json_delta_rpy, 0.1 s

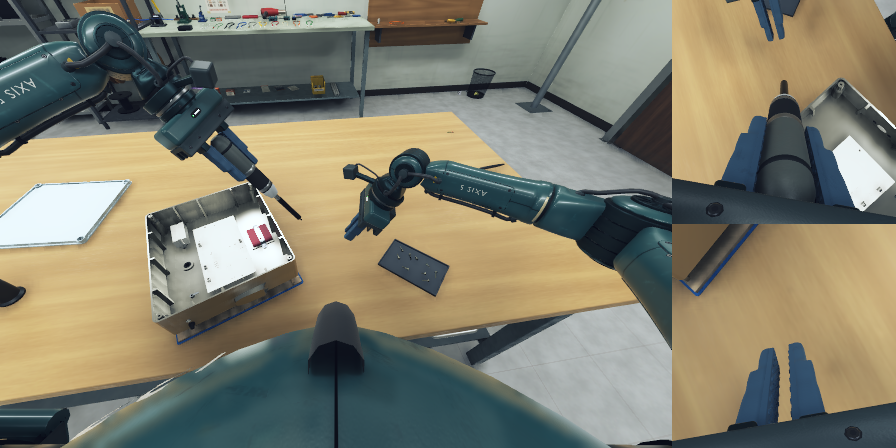R 478 -34 76, 0 48 -88, 99 -12 -6, 10. L 477 167 261, 1 -53 -85, -89 39 -25, 29. Base. Head 0 48. Camera 108 0 517, 67 0 -74, 0 -100 0

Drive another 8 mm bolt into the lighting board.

{"right": {"position": {"x": -4.9, "y": -19.5, "z": -4.0}, "rotation": {"roll": -3.3, "pitch": 1.2, "yaw": -3.6}}, "left": {"position": {"x": -8.0, "y": 3.0, "z": 15.6}, "rotation": {"roll": 3.5, "pitch": 2.9, "yaw": 6.9}, "grip": 0.14}}
